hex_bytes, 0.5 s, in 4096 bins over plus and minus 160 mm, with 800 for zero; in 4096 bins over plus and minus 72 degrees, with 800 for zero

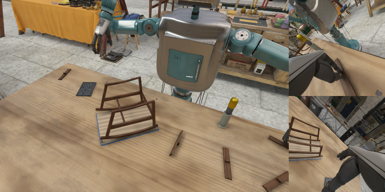R -210 363 827, 0 100 0, -45 0 -89, 96, tips 15 -12 123, 21 106 124, 4 106 125. L 684 653 431, 0 100 0, 73 0 -69, 0, tips 15 -37 125, 16 -56 126, 6 -44 66. Base. Camera 678, 1 65 76, 100 -1 0

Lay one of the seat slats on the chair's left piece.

8008008008008008000008008008008008008008008008005B950C5FC80280978EFFF800800800800800800800800800800800800
